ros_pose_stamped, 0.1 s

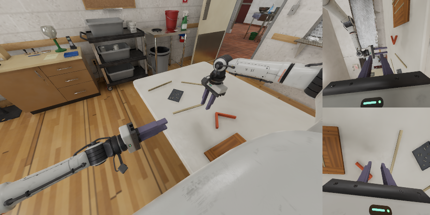R 428 -497 126, 0 0 -100, 99 -11 0, 36. L 369 -170 216, 0 -100 -1, -1 1 -100, 30. Base. Head -28 46. Camera 142 -38 590, 61 -33 -72, -47 -88 0
right_pose: {position: {x: 0.4285, y: -0.4974, z: 0.1261}, orientation: {x: -0.747, y: -0.665, z: 0.001, w: 0.001}}
right_gripper: {position: 0.0365}
left_pose: {position: {x: 0.3687, y: -0.1702, z: 0.2159}, orientation: {x: 0.002, y: -0.709, z: 0.705, w: 0.004}}
left_gripper: {position: 0.0301}
base: {forward: 0.0000, left: 0.0000, turn_left: 0.000}
head: {pan: -0.488, tilt: 0.803}

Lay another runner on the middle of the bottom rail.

right_pose: {position: {x: 0.4289, y: -0.4966, z: 0.1271}, orientation: {x: -0.747, y: -0.665, z: 0.000, w: 0.000}}
left_pose: {position: {x: 0.3683, y: -0.1689, z: 0.2159}, orientation: {x: 0.002, y: -0.709, z: 0.705, w: 0.003}}
base: {forward: 0.0210, left: 0.0000, turn_left: 0.000}
